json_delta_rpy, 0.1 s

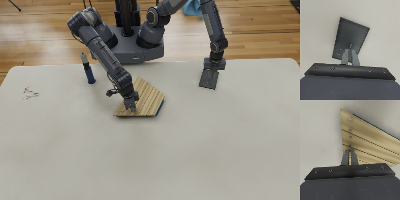R 561 60 51, -1 15 -99, -100 -9 -1, 6. L 333 498 43, -1 0 -100, 11 99 0, 9. Base. Camera 1290 173 1011, -63 -2 -77, 1 100 -4

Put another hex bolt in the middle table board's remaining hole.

{"right": {"grip": 0.00}, "left": {"position": {"x": 0.4, "y": -0.1, "z": -2.0}, "grip": 0.09}}
